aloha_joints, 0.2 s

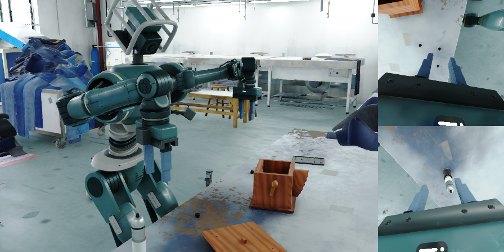R joints 100 68 -82 64 -94 107 -70, 465 -549 298, 0 1 -100, 91 -41 0, 60. L joints 100 55 -85 115 -79 99 -39, 400 220 272, 0 -1 -100, -98 18 0, 35. Torso joints 378. Base. Camera 954 -1282 623, -47 85 -24, 88 48 -2
[1.739, 0.958, -1.482, 2.009, -1.380, 1.729, -0.675, 0.32, 1.746, 1.191, -1.434, 1.123, -1.635, 1.872, -1.217, 0.54, 0.378, 0.000, 0.000, 0.000]

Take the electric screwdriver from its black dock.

[1.739, 0.958, -1.482, 2.009, -1.380, 1.730, -0.676, 0.32, 1.751, 1.186, -1.436, 0.976, -1.689, 1.859, -1.202, 0.54, 0.378, 0.000, 0.000, 0.000]
